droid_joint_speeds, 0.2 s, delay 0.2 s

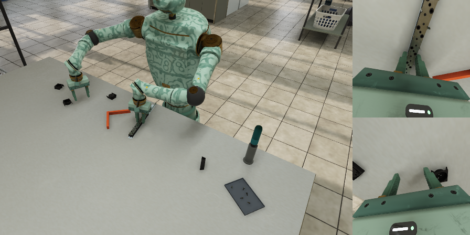R joints 69 62 -70 97 106 -100 -3, 494 -375 43, 0 0 -100, 92 -39 0, 64. L joints 79 19 -91 101 99 -103 -47, 436 30 19, 1 -2 -100, 32 -95 2, 22. Torso joints 257. Base. Camera 1176 735 866, -65 -42 -63, -56 83 3

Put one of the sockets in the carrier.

[0.04, -0.15, 0.11, -0.64, 0.00, 0.02, -0.61, 0.42, 0.00, 0.00, 0.00, -0.01, 0.00, 0.00, 0.00, 0.53, 0.000, 0.000, 0.000, 0.00]
